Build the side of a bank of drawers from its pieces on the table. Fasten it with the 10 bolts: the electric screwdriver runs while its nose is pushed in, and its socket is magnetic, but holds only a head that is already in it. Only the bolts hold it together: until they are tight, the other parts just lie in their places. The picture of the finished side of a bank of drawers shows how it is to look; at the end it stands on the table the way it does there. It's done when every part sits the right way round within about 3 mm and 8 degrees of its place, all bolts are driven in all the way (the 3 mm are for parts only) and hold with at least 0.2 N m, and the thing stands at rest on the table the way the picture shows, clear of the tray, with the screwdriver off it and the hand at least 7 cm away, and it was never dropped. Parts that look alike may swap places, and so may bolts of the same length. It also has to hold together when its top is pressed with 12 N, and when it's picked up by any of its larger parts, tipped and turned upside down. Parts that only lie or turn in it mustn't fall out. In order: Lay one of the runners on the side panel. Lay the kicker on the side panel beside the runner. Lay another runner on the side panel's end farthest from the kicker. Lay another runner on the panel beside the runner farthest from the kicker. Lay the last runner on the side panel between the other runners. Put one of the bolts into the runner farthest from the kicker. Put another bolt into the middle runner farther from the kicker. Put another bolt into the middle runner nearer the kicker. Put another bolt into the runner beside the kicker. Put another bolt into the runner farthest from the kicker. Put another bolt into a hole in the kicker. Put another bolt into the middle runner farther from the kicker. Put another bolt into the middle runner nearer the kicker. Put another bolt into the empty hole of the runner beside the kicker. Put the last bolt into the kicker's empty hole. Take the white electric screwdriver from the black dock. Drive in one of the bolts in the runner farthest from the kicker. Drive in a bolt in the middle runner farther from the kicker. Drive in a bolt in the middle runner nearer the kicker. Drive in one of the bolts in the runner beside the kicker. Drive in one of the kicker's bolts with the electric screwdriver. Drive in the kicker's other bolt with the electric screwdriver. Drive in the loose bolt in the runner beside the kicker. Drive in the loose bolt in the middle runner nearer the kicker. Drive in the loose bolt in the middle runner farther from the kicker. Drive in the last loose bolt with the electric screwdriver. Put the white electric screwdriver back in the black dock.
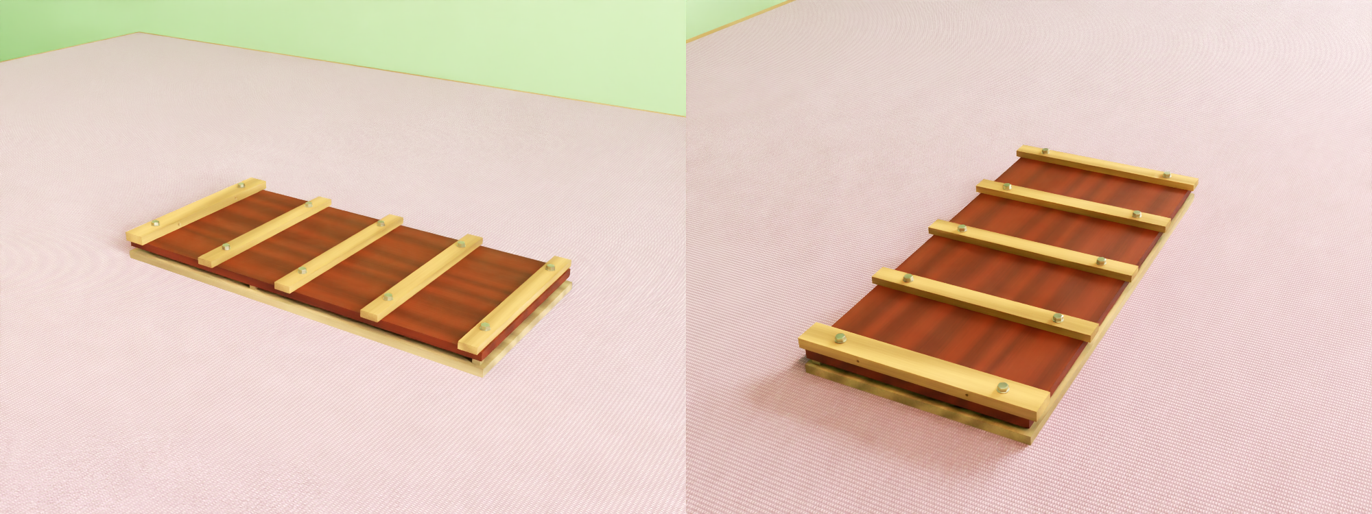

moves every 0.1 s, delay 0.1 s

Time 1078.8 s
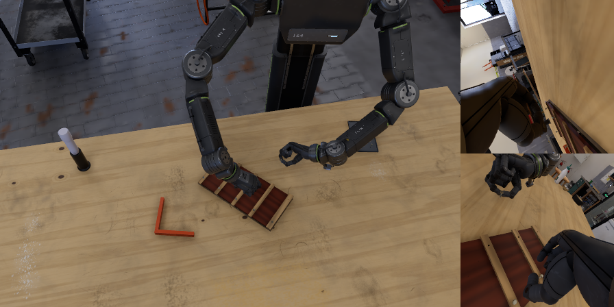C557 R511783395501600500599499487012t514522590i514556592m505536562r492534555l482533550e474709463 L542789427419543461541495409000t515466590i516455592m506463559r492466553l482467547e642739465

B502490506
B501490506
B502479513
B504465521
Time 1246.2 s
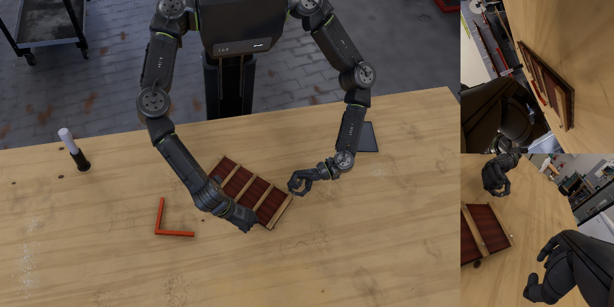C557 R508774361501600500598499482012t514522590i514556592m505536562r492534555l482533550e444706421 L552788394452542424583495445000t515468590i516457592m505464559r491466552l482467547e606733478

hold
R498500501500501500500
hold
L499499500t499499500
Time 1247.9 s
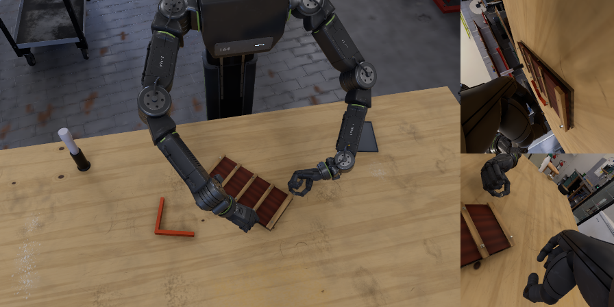C557 R508773362500600500598500481012t514522590i514556592m505536562r492534555l482533550e444706421 L552788394451542424583495444000t514467590i516457592m505464559r491466552l482467547e606733478

L489507499t501499499
L491511500
L495514501
L497513502
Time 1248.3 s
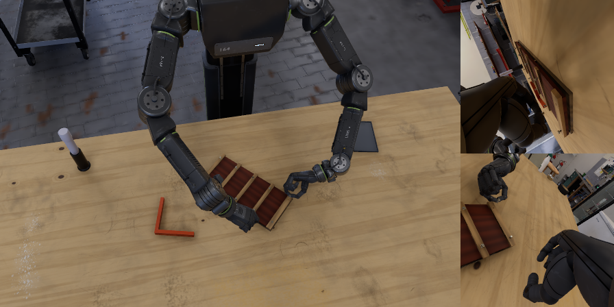C557 R508773362500600500598500481012t514522590i514556592m505536562r492534555l482533550e444706421 L548791393450542424582495444000t515468590i516457592m505464559r491466552l482467547e603735476

L499510502
hold
hold
L500500501
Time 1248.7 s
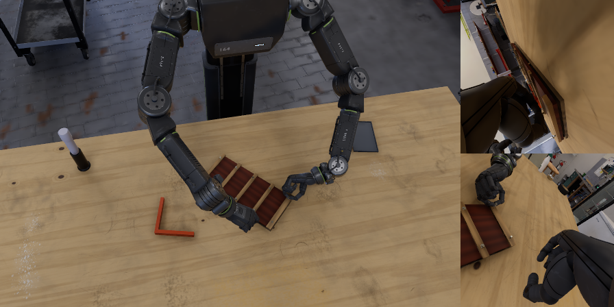C557 R508773362500600500598500481012t514522590i514556592m505536562r492534555l482533550e444706421 L548795393451542424582495444000t515468590i516457592m505464559r491466552l482467547e601737475

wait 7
Lt500499500
hold
hold
hold
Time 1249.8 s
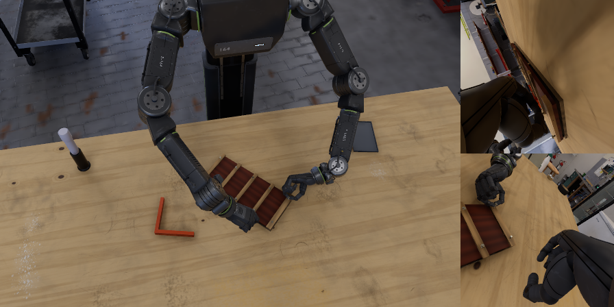C557 R508773362500600500598500481012t514522590i514556592m505536562r492534555l482533550e444706421 L548795393451542424582495444000t515468590i516457592m505464559r491466552l482467547e601737475

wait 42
B499500500
hold
hold
hold
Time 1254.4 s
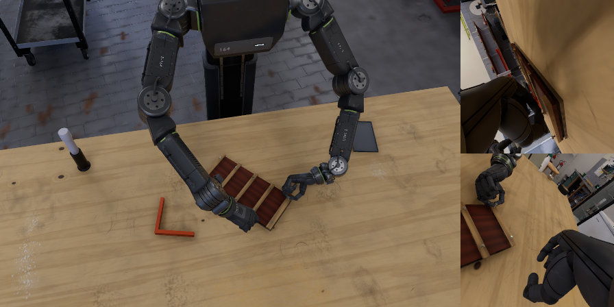C557 R508773362500600500598500481012t514522590i514556592m505536562r492534555l482533550e444706422 L548795394451542424582495444000t515468590i516457592m505464559r491466552l482467547e601737476

hold
hold
hold
Lt499499499
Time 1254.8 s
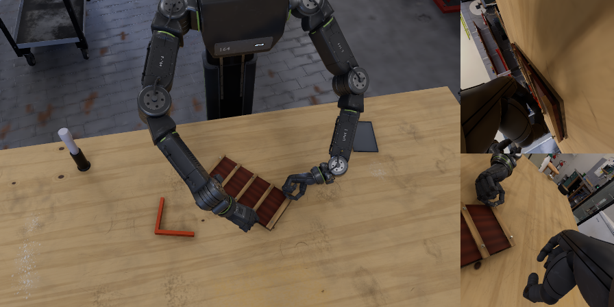C557 R508773362500600500598500481012t514522590i514556592m505536562r492534555l482533550e444706421 L548795394451542424582495444000t515468590i516457592m505464559r491466552l482467547e600737476

hold
hold
hold
hold
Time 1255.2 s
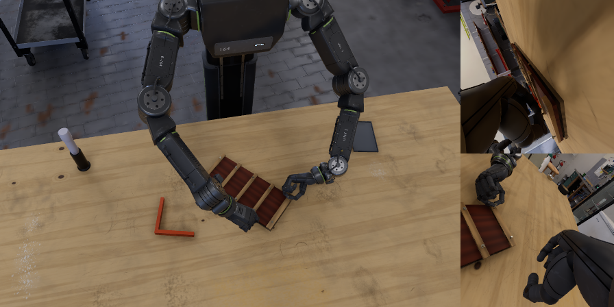C557 R508773362500600500598500481012t514522590i514556592m505536562r492534555l482533550e444706422 L548795394451542424582495444000t514468590i516457592m505464559r491466552l482467547e601737476

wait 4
L500500501t501499500
R500502501 L500502501
R500503501 L499503501
hold
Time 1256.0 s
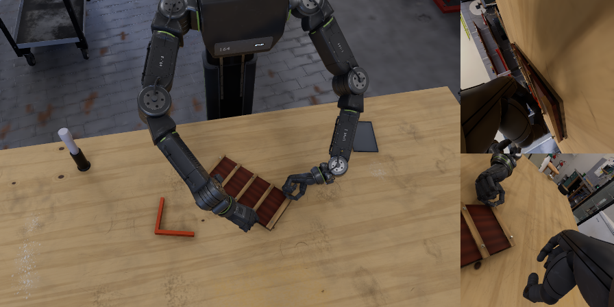C557 R508774362500600500598500481012t514522590i514556592m505536562r492534555l482533550e444706422 L548795394451542424582495444000t515468590i516457592m505464559r491466552l482467547e600737475

R499500502 L499500501
R499499502
hold
hold
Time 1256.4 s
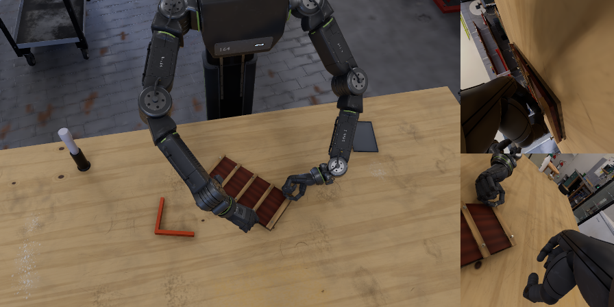C557 R508775362500600500598500481012t514522590i514556592m505536562r492534555l482533550e444706422 L548796394451542424582495444000t515468590i516457592m505464559r491466552l482467547e600737475

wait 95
Li500501500
Lt500501500i500499500
hold
Lt500503500i500498500
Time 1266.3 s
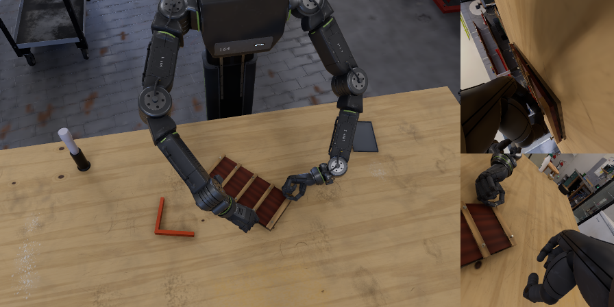C557 R508774362500600500598500481012t514522590i514556592m505536562r492534555l482533550e444706422 L548796394451542424582495444000t515468590i516457592m505464559r491466552l482467547e600737475

Lt500506500i499492500m500500501r500500501l500500501
Lt500504500m500500502r500500502l500500502
Lm500500503r500501502
Lr500501502
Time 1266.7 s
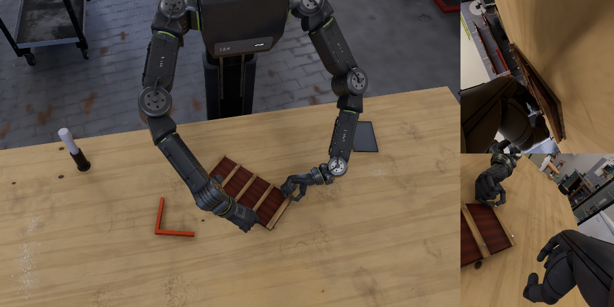C557 R508774362500600500598500481012t514522590i514556592m505536562r492534555l482533550e444706422 L548796394451542424582495444004t515473590i515449592m505464560r491466554l482467549e600737475

hold
Lr500500501
Ll500500501
hold
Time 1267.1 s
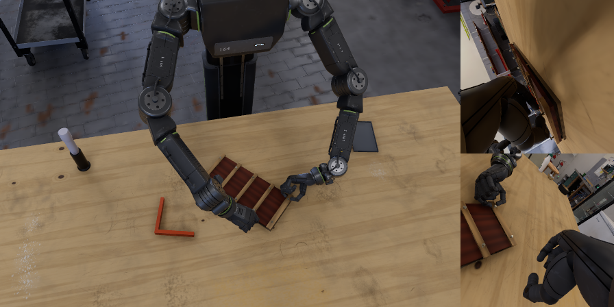C557 R508774362500600500598500481012t514522590i514556592m505536562r492534555l482533550e444706422 L548796394451542424582495444004t515473590i515448592m505464562r491466555l482467549e600737475

hold
hold
hold
hold
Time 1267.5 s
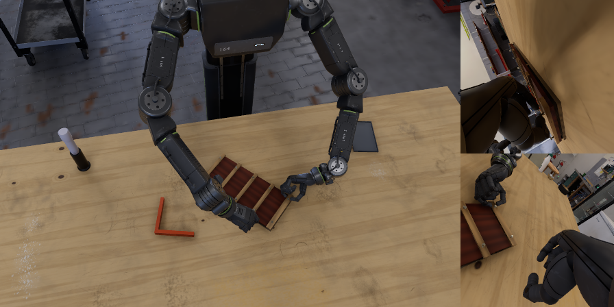C557 R508774362500600500598500481012t514522590i514556592m505536562r492534555l482533550e444706422 L548796394451542424582495444004t515473590i515448592m505464562r491466556l482467550e600737475

hold
hold
hold
hold
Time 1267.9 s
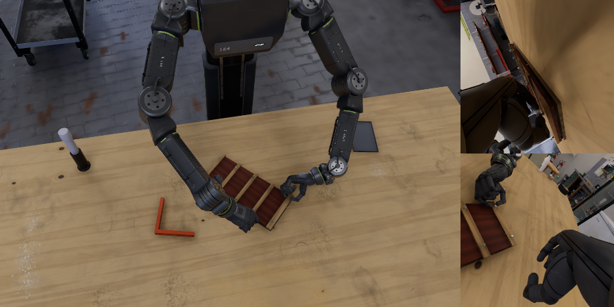C557 R508774362500600500598500481012t514522590i514556592m505536562r492534555l482533550e444706422 L548796394451542424582495444004t515473590i515448592m505464562r491466556l482467550e600737475

hold
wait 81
R500497501 L500497501
R500492501e503494500 L500492501e498493498
R500483501e503485500 L500483501e498484498
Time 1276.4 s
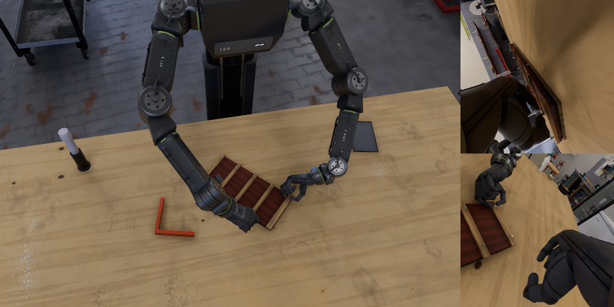C557 R508774362500600500598500481012t514522590i514556592m505536562r492534555l482533550e444706422 L548796394451542424582495444004t515473590i515448592m505464562r491466556l482467550e600737475

R499474502e503476500 L500474501e497475498
R499470502e503472500 L499470502e497470498
R499469502e503471500 L499469502e497469498
R500473502e504475501 L500473501e496473498
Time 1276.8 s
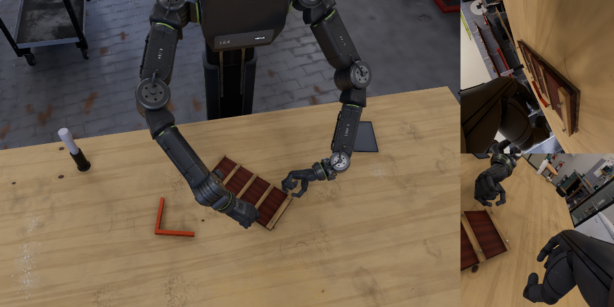C557 R508765362500600500598500481012t514522590i514556592m505536562r492534555l482533550e444699421 L548787394451542424582495444004t515473590i515448592m505464562r491466556l482467550e600730475

R500481502 L500481501
hold
hold
hold
